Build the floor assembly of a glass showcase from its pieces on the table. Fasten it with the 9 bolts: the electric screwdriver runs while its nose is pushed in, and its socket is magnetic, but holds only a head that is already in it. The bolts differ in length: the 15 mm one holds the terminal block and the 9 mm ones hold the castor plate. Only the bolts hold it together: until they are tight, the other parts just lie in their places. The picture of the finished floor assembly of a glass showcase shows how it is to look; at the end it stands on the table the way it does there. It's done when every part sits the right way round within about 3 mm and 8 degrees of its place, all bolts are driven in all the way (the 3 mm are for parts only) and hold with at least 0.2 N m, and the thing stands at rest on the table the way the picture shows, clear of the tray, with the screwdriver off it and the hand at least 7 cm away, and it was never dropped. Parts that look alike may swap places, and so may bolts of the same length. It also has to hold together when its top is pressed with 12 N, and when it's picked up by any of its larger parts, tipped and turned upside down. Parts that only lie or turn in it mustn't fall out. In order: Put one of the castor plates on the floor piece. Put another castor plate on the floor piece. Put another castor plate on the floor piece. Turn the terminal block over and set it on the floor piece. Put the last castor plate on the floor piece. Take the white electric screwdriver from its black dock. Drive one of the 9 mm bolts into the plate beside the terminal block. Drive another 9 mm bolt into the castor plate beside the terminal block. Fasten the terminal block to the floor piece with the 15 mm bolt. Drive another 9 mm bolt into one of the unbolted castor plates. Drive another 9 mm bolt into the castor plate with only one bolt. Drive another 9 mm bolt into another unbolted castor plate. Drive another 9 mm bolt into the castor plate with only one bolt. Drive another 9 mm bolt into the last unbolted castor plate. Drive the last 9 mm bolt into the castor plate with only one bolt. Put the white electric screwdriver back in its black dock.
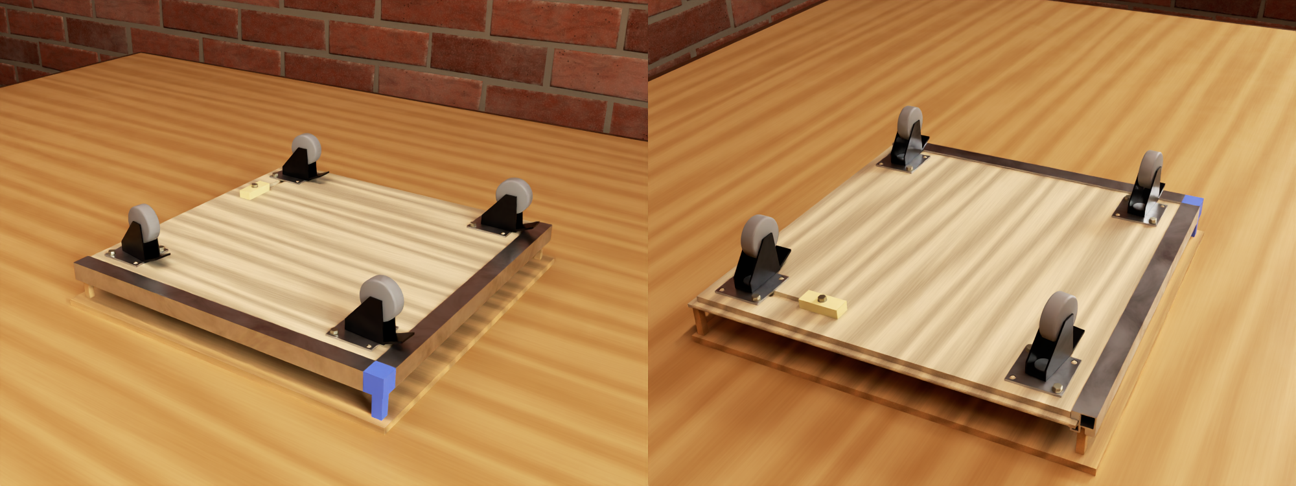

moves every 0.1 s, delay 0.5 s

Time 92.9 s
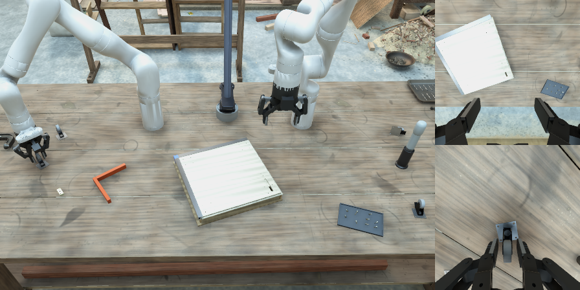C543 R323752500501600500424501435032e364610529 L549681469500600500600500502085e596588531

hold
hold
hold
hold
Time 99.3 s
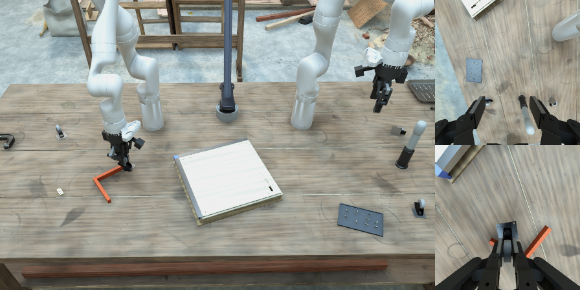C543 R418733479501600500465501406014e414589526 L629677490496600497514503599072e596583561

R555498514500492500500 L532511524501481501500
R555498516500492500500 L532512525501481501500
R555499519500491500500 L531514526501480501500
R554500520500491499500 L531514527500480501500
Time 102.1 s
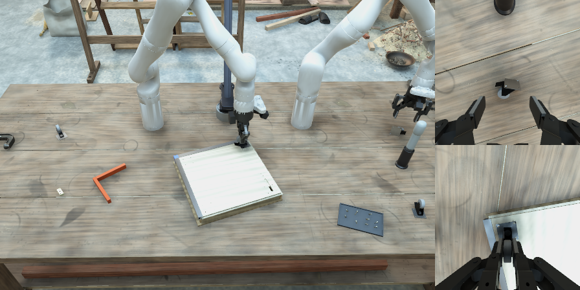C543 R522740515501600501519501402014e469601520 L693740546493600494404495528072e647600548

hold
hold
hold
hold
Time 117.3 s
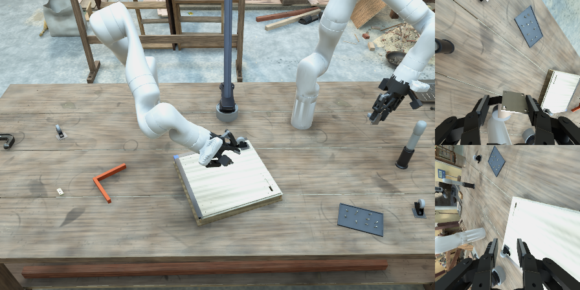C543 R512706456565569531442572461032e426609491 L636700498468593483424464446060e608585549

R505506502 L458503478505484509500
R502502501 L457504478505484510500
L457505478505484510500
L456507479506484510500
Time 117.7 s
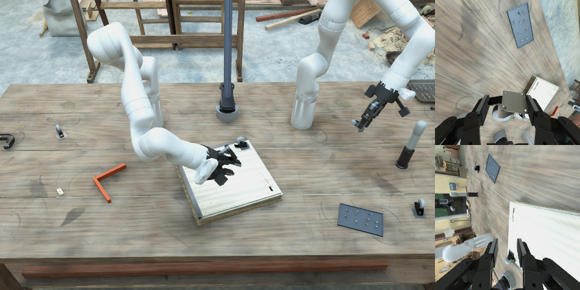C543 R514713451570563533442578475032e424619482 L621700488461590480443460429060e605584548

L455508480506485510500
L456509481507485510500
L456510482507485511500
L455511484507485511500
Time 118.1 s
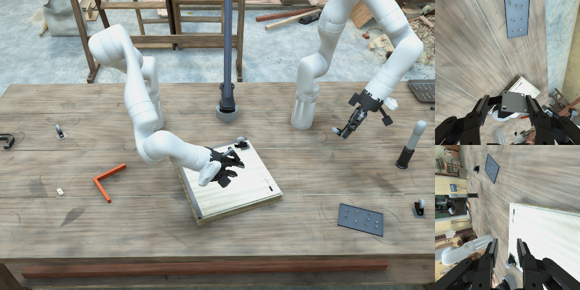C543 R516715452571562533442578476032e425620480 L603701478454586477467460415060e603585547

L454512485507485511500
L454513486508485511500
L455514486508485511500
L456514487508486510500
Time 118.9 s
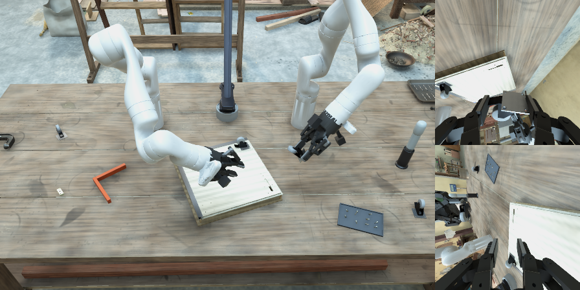C543 R516715452571563533442578476032e425620481 L565710464441576472517478404060e601587534

L465513494506491508500
L467513494506491508500
L470513495506492508500
L477511497505494506500
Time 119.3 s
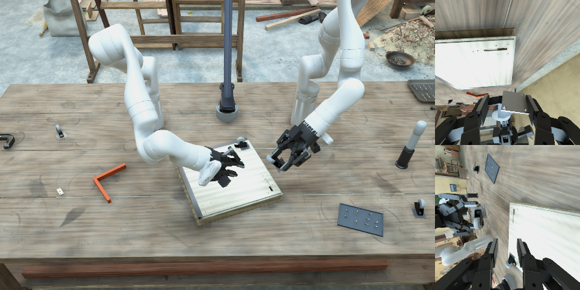C543 R516715452571563533442578476032e425620481 L548716459436571470537494407060e600591524

L485507498503496504500
L493503499
hold
hold
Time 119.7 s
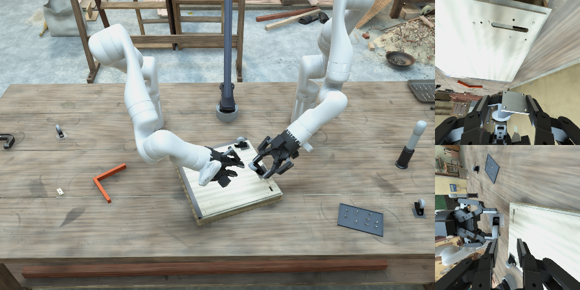C543 R516715452571563533442578476032e425620481 L533722457432566469548509413060e597596513

hold
hold
hold
hold
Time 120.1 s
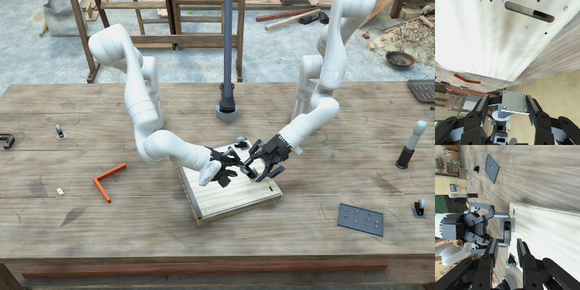C543 R516715452571563533442578476032e425620481 L527725457430564468552515416060e595600506

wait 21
R501501501
R503502501
R505504503
R507507505
R509509506
R511510506
R510508505
R508507504
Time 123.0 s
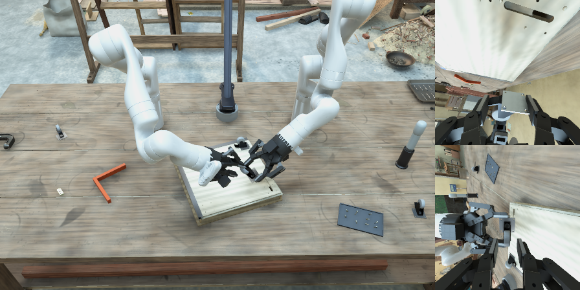C543 R517715452571563533442578476032e425620481 L527725457430564468552515416060e595600506

R505505502
R503503502
R502501501
hold
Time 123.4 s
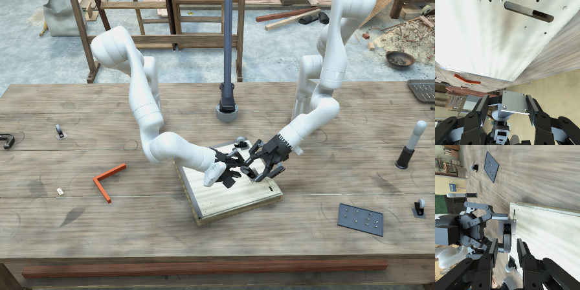C543 R520719454571563533442578476032e427621480 L527725457430564468552515416060e595600506

R500500500
R499500500500500500468
hold
hold
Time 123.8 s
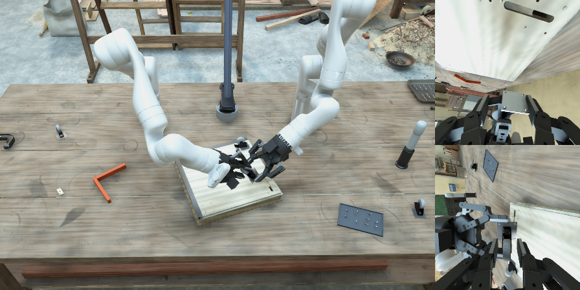C543 R523721455571563533442578476033e429622479 L527725457430564468552515416060e595600506

hold
hold
hold
hold
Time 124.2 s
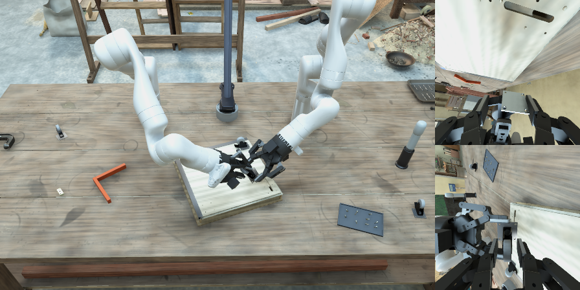C543 R523721456571563533442578476030e429622479 L527725457430564468552515416060e595600506

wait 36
L500500500500499500515
L500500500500499500513
L501500500500500500500
R501499500500501500500
L501499500
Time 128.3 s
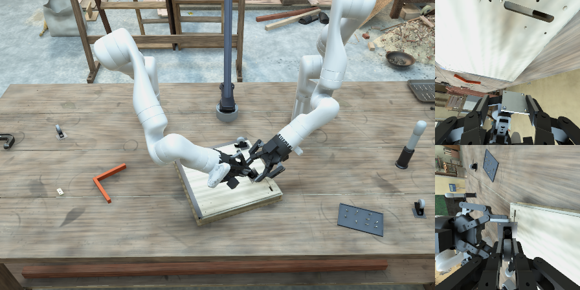C543 R523721456571562533442578476014e429622479 L527725457430564468552515416060e595600506

L503497502
R500500500 L508492503
L516487506499501499500
L523485506499502498500
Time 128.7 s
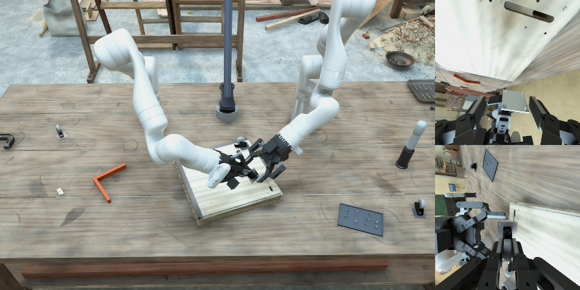C543 R523721456571563533442578476014e429623479 L528725457430564468552515416073e595600507

R498500499498498501500 L527488505498504496500
R496499498495496501500 L529492502497507494500
R493498496491493502500 L531496499495509492500
R490499494487491503500 L533499497495511491500
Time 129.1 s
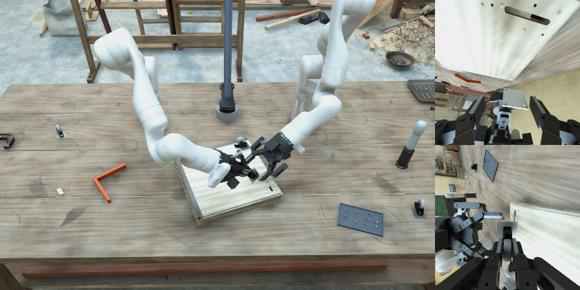C543 R523721455571563533442578476014e429622479 L530722457430564468552514416073e596598508

R488500493485489503500 L535502496495512490500
R487500493485488503500 L536502495494513489460
R487501494485487504500 L537503494494515489460
R487501494485487505500 L540503494494516488460
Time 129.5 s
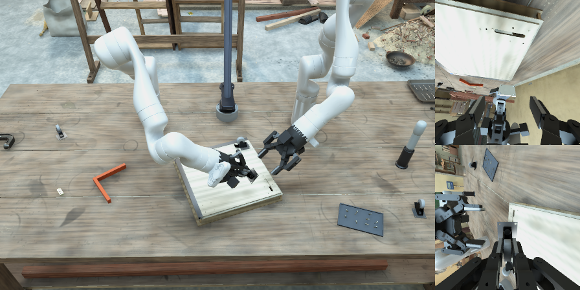C543 R522721455569565532443576470014e429622479 L541718459432567470547507412073e599594517

R487501493486487505500 L541504494494516488500
R487502493487486505500 L540504495495516489500
R486502493487485505500 L541505495495516490500
R487503494487485505500 L542505495496517490500
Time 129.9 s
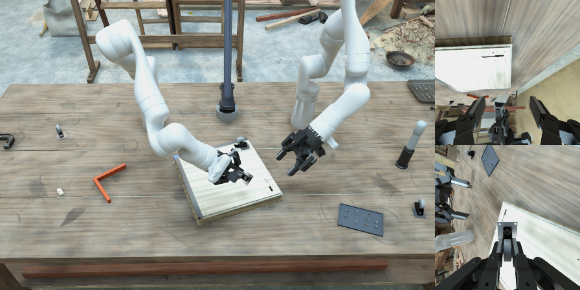C543 R516721452561574528446565446014e430618483 L555718457437574475531494405066e602593520

R487504493487485506500 L540506495496517490500
R487504494488485506500 L541506494496517490500
R487503493489484506500 L540506494496517491500
R487505493489484507500 L540506494497518491500
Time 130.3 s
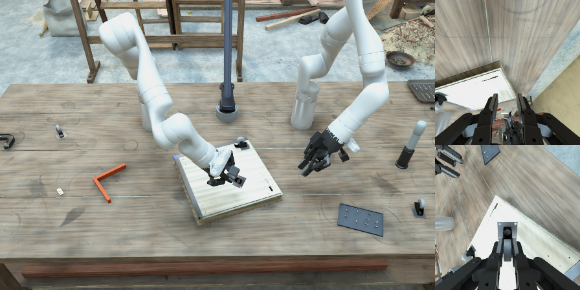C543 R511722449550583523455548425014e432614486 L572719455445581482507482402033e604593519

R488506493490484507500 L541507495497518491500
R487506493490484507500 L540507495498518492500
R486505492491483507500 L540507494498518492500
R487506494492483507500 L540508495498518493500
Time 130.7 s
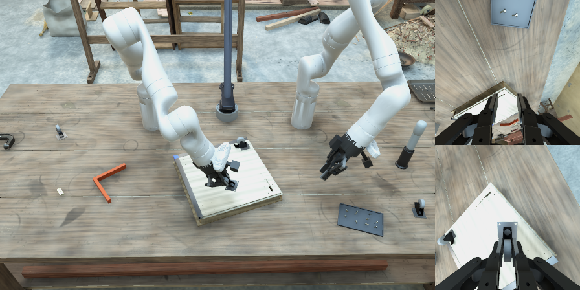C543 R505724447539591518471530409014e434612489 L589721453453587489480477405033e607596515

R487506494492483508500 L540508495499519493500
R486507494492483508500 L540508495499519493500
R488507493493483508500 L539508494500519493500
R488509493494484509500 L540509494500519494500
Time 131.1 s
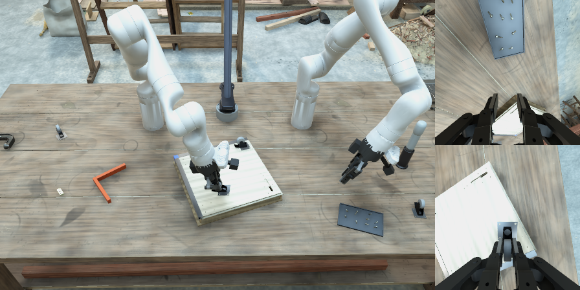C543 R499726444526596512491515401014e437611490 L606724451462592496453477415033e612600510

R489512494495485508500 L540510494500519494500
R491514496496488506500 L540511495501519494500
R493517498497493504500 L539511495501519495500
R497517500499496503500 L540511496502519495500
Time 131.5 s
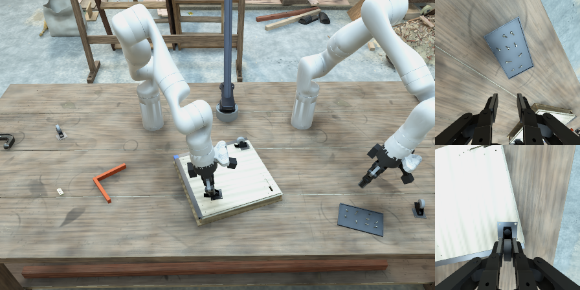C543 R493729441513599506515504401014e440610491 L623727448471596503430481431033e617605504

R500513500 L541511495502519495500
R500508499 L540511494502519496500
L542512495503519496500
L541513495504519496500
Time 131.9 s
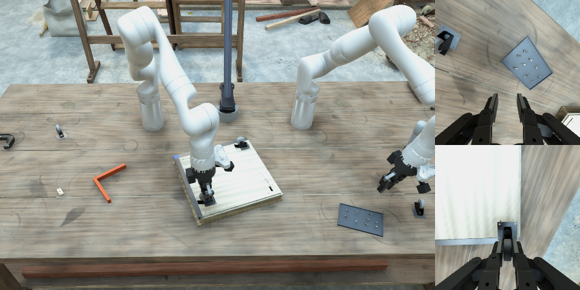C543 R489734439502600501534500406014e444612491 L639731446481598511412488454033e623612498

L537513494504519496500
R499500500 L534512495503516497500
L526509496502512498500
L516506498502508499500
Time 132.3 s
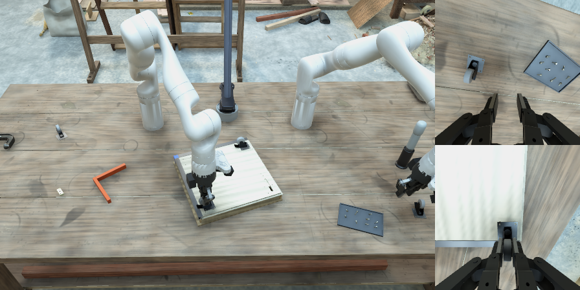C543 R488739439500600500536500407014e446614489 L657736444490598517402494479033e629621491

L506503499
hold
hold
hold
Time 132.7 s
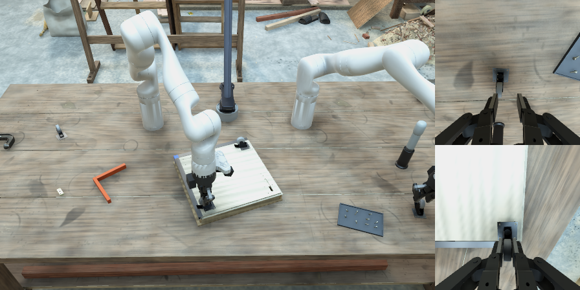C543 R488739439500600500536500407014e446614489 L672740442500597524400499504033e635632486

hold
hold
hold
hold
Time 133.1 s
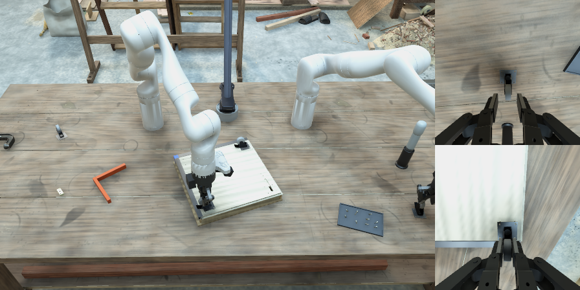C543 R488739439500600500536500407014e446614489 L675742442501597525400499509033e637636484

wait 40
L500501500
R501501500 L500503500
R501502500 L500506501
R500503501 L500510502
R499503500 L499512503
R499503500 L499514503
R500503500 L500513502
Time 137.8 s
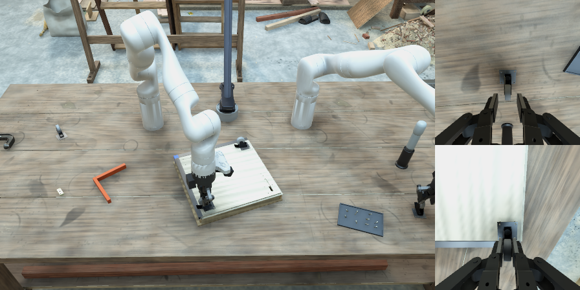C543 R488739439500600500536500407014e446614489 L674742442502597525400499509033e636636484

R500503500 L500512502
R500503500 L501508501
R500502500 L500505500
L500503500
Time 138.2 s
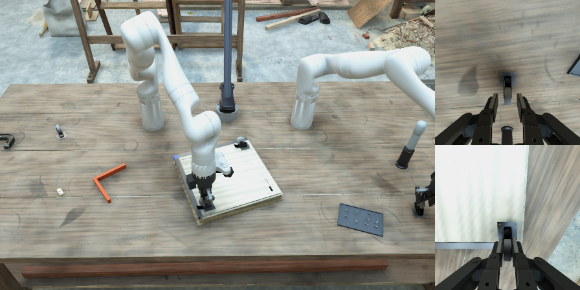C543 R488741439500600500536500407014e446614488 L674745443501597525400499509033e637637483

hold
L500500500
L500499500500500500467
hold
